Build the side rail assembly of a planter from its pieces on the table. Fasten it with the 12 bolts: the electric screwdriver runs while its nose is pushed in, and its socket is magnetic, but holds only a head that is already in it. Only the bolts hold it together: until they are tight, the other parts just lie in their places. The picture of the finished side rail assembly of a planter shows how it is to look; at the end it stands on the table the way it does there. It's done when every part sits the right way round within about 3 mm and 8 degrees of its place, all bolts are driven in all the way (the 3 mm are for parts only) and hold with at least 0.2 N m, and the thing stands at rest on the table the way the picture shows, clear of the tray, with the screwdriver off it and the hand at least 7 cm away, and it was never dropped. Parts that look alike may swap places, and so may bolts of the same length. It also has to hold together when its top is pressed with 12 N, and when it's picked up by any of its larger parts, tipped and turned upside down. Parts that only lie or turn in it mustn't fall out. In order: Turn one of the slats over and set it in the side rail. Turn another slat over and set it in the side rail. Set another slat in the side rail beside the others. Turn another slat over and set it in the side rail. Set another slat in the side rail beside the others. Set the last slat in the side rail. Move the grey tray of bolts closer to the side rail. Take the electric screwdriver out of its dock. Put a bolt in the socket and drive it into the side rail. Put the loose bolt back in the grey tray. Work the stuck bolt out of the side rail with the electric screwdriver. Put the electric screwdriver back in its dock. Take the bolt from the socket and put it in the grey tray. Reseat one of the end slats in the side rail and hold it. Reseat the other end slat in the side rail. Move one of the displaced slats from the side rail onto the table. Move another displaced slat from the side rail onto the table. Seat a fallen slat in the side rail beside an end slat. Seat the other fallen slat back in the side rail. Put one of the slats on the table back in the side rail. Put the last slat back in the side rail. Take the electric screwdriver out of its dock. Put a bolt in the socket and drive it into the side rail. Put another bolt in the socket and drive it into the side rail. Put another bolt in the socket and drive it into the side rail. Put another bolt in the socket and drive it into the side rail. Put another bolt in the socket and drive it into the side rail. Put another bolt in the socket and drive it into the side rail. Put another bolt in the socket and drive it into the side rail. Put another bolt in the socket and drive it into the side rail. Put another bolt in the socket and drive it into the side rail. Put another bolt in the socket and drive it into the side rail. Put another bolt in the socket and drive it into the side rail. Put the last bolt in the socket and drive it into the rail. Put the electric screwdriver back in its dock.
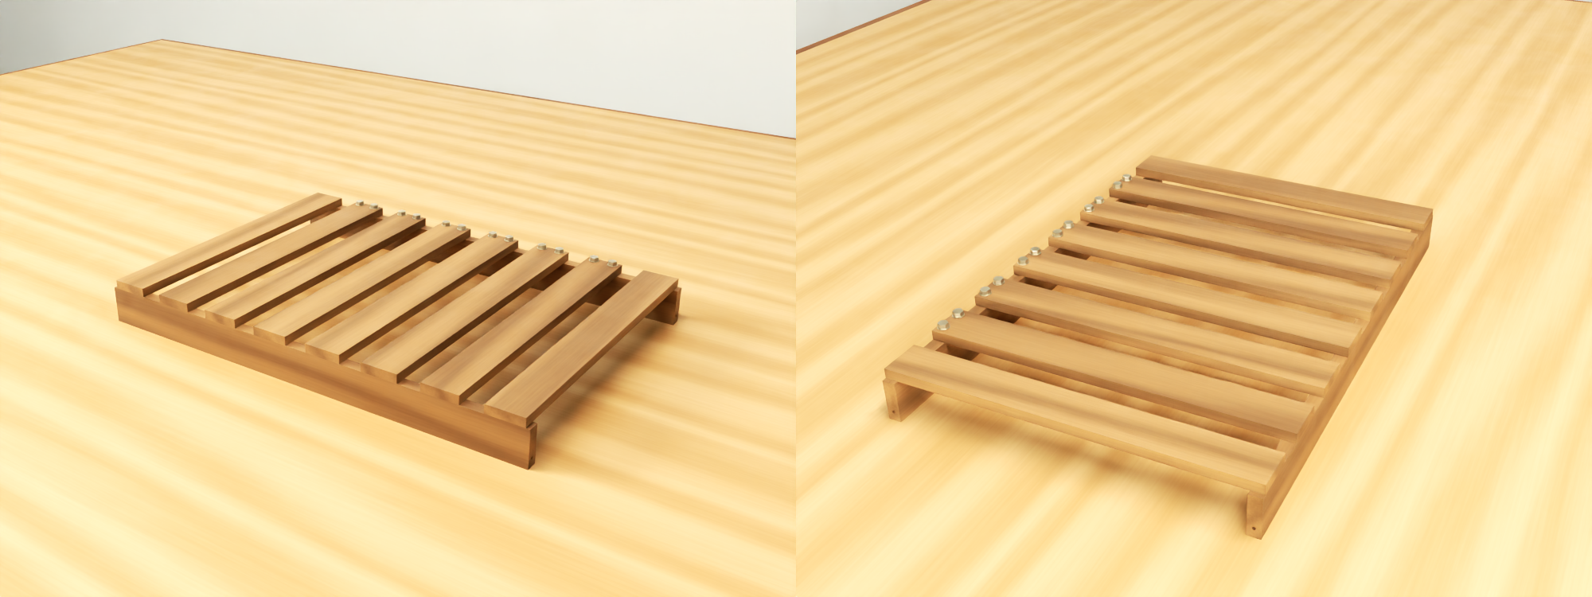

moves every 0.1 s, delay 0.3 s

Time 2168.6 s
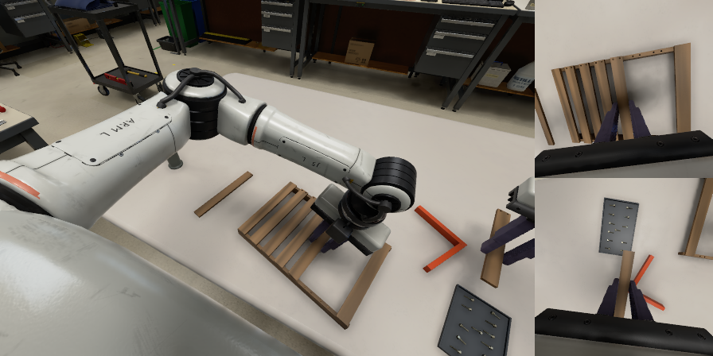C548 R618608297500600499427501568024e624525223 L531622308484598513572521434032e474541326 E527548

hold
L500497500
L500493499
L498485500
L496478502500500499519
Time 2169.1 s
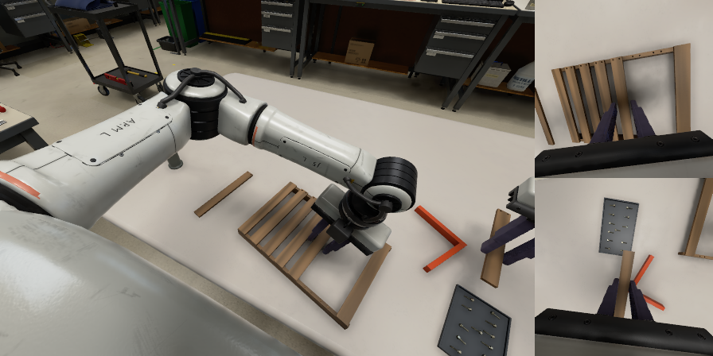C548 R618608297500600499427501568024e624525223 L531622308484598513572521434033e474541326 E527548

L489477507499500499500
L480480514498500499500
L471489522498500498500
L463499528498500497500
L458503529497500497500
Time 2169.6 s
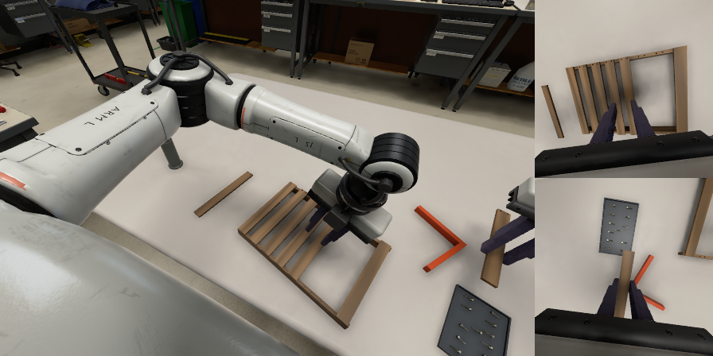C548 R618608297499600499427501568024e624525223 L527612310486598513572519434033e470536328 E527548

L457504528497500498500
L457503528497500498500
L458504528497500497500
L458503529497500497500
L457502529498500498500
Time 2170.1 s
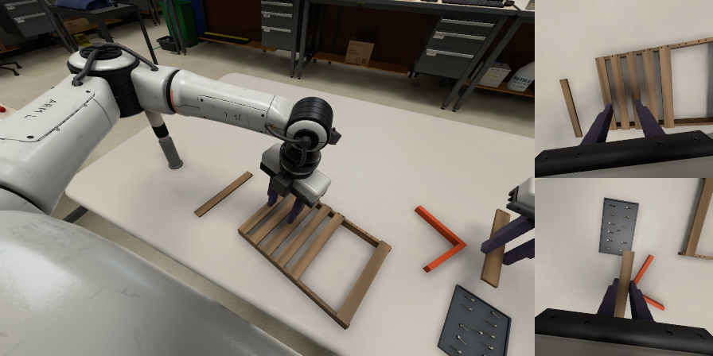C548 R618608297499600499427501568024e624525223 L506612324491599508573512433052e442535332 E527548

L458502528498499498500
L460503528497499497500e462498484
L462503528497500497500
L465502526498500498500
L474501519499500499500
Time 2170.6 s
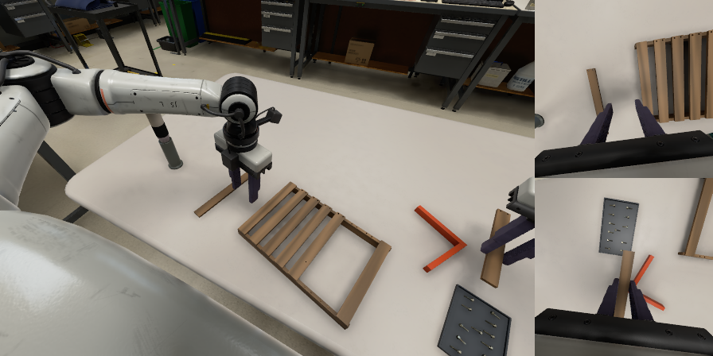C548 R618608297499600499427501568024e624525223 L485613339497600503574505433052e414536326 E527548

L483500512500500499500
L491500506
L497500502500500500500
hold
L500501500
